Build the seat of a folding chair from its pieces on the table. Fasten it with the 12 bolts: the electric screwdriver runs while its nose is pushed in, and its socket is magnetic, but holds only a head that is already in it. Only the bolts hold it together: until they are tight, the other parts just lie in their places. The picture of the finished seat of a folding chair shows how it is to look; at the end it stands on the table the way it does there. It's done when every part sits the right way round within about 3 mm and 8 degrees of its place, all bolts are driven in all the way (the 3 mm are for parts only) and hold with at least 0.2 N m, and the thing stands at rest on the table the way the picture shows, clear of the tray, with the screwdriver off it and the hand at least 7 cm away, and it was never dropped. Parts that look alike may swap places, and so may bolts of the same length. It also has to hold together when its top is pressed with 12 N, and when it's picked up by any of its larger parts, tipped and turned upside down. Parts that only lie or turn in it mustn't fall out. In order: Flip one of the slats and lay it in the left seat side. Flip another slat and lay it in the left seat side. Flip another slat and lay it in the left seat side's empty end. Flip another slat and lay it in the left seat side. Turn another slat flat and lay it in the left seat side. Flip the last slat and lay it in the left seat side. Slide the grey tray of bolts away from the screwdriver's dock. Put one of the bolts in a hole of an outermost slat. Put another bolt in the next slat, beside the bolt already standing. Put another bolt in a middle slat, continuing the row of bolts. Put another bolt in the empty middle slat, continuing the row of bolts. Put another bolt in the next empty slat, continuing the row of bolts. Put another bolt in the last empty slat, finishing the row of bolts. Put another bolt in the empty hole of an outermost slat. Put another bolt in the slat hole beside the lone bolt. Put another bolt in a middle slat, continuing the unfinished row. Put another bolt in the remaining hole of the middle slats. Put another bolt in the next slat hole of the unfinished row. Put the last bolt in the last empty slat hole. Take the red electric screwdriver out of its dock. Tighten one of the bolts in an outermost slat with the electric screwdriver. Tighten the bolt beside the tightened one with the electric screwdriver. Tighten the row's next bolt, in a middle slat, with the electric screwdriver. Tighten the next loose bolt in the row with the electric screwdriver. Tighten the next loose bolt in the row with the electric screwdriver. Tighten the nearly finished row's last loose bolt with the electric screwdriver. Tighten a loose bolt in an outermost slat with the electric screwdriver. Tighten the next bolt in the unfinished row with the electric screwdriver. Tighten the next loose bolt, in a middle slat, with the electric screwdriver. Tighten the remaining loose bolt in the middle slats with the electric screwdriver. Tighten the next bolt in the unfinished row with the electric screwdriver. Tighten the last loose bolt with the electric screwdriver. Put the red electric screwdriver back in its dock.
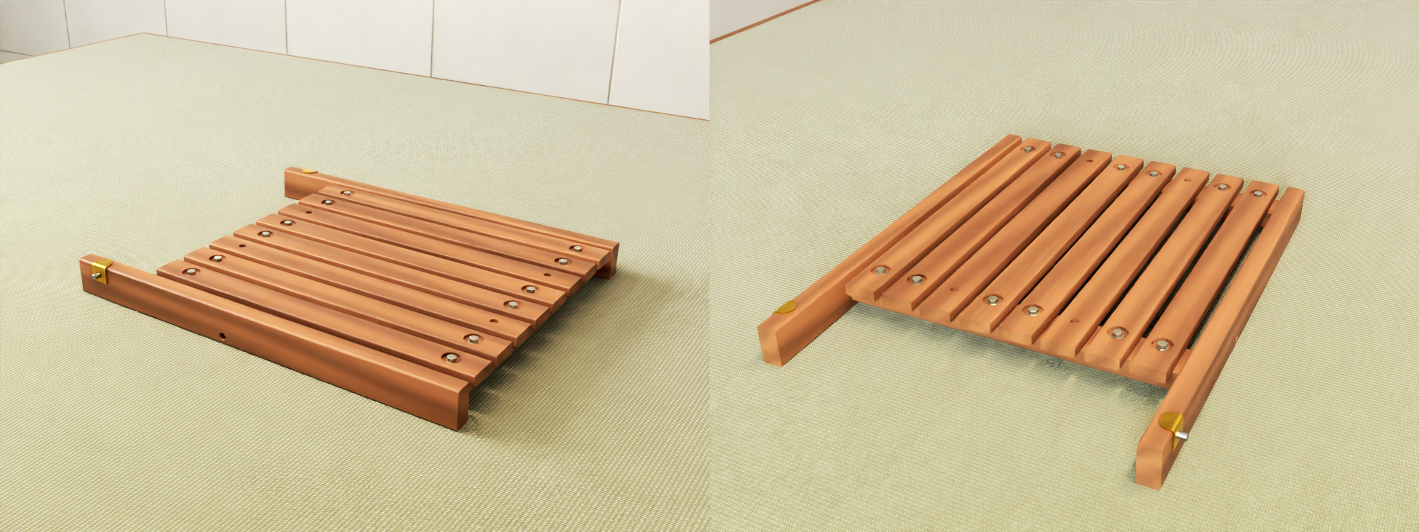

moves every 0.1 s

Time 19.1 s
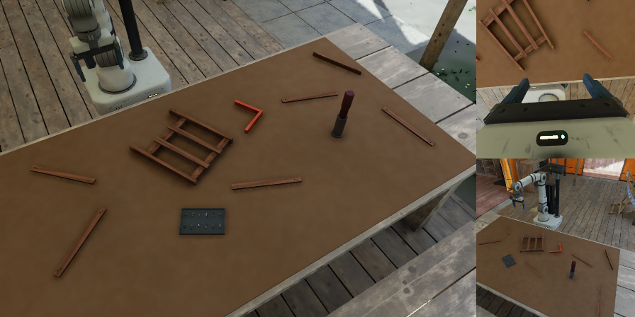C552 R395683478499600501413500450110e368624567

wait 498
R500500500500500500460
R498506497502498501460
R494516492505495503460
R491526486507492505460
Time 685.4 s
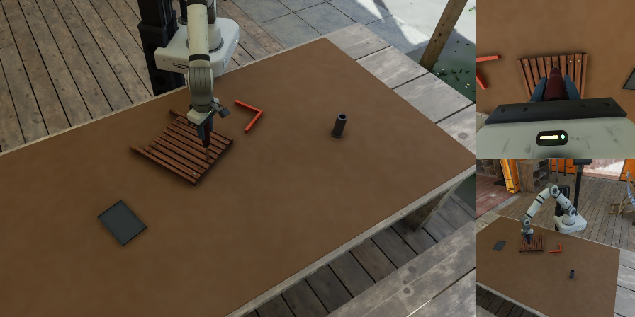C552 R473731458500600500445500417034e468619533

R500507500
hold
hold
hold
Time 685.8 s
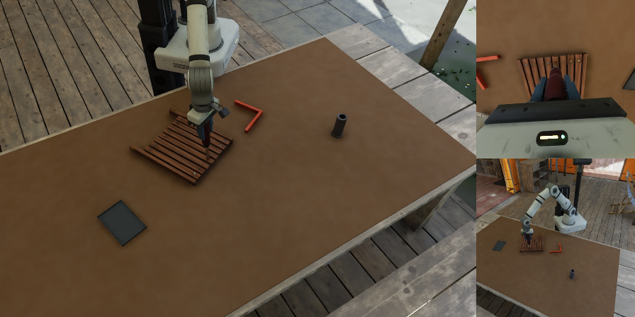C552 R473731458500600500445500417034e468619533

hold
hold
hold
R500507500
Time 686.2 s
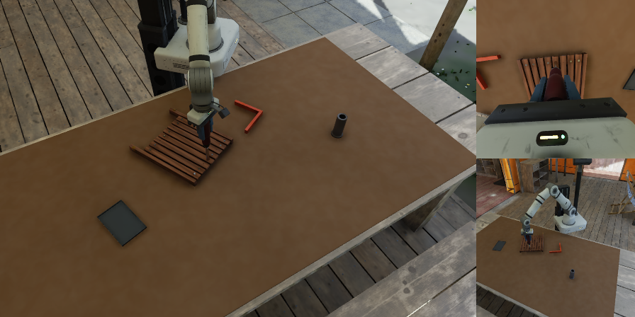C552 R473731458500600500445500417034e468619533

hold
hold
hold
hold
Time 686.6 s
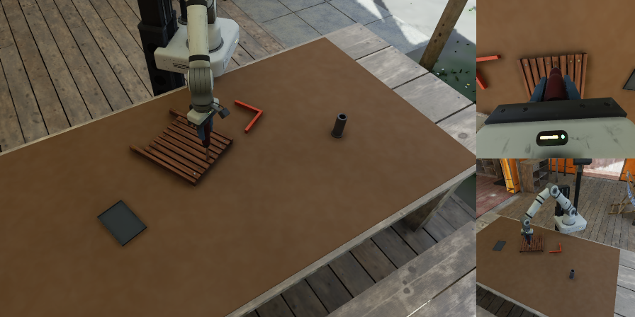C552 R473731458500600500445500417034e468619533

hold
hold
R497504497502500499500
R494501491506500496500
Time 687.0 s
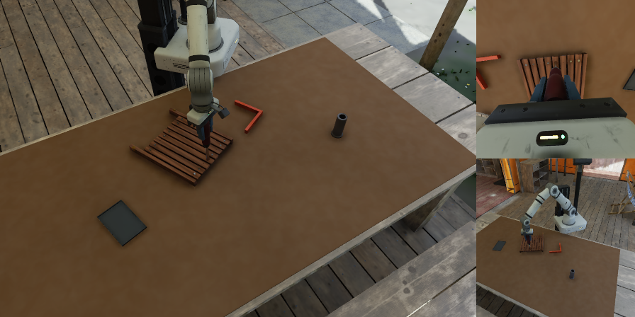C552 R473731457500600502445502417034e468620533

R489500485511500493500
R486502481513500492500
R486504479514500491500
R486505479514500491500
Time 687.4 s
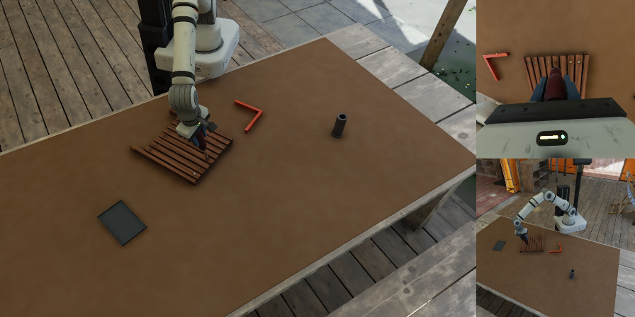C552 R468731450514597522447525419034e462632520

R489504482512500492500
R492503487509500494500
R496498493505500497500
R499493499501500499500
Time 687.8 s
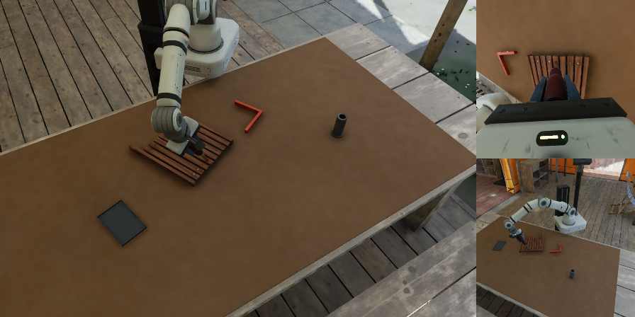C552 R465732444522591535450542424034e458647511

R500488501496500503500
R501484500491500506500
R501484499487500508500
R502486499485500510500
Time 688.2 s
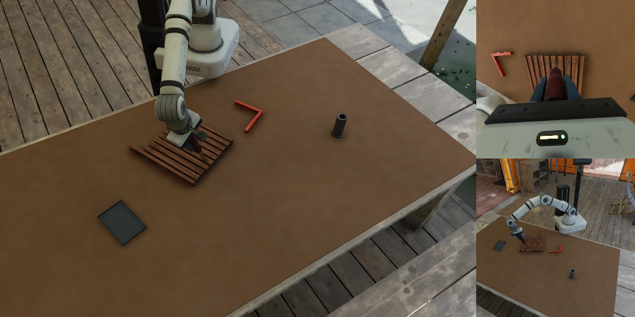C552 R465727444515596524447529420034e460637517

R504489501485500510500
R505493503486500509500
R504496504489500507500
R503498503492500505500
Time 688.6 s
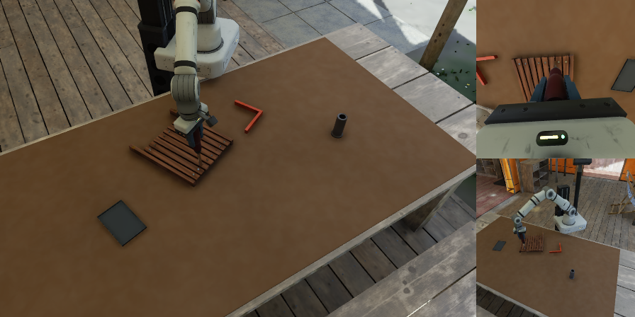C552 R467724445502600504445505417034e465626526

R502499501496500503500
hold
hold
hold
